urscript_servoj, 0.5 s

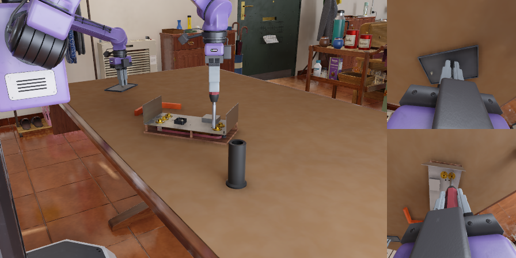R joints 152 1 1 101 14 -60 50, 511 -246 922, 0 0 -100, -54 -84 0, 28. L joints 128 73 29 85 -52 -79 -47, 478 522 789, 1 -4 -100, -95 -30 0, 8. Torso joints 662. Base. Camera -7 -1072 1155, 45 82 -35, 88 -48 -2
servoj([2.6462, 0.0250, 0.0162, 1.7579, 0.2376, -1.0390, 0.8765]) # right
rq_move(178) # right
servoj([2.2407, 1.2735, 0.5027, 1.4830, -0.9070, -1.3806, -0.8242]) # left
rq_move(233) # left
set_torso([0.662])
set_base([0.000, 0.000, 0.0000])

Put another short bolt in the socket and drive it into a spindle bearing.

servoj([2.6323, 0.0222, 0.0127, 1.7586, 0.2399, -1.0231, 0.8670]) # right
rq_move(255) # right
servoj([2.2358, 1.2666, 0.5040, 1.4785, -0.9022, -1.3794, -0.8250]) # left
rq_move(230) # left
set_base([0.000, 0.000, 0.0002])
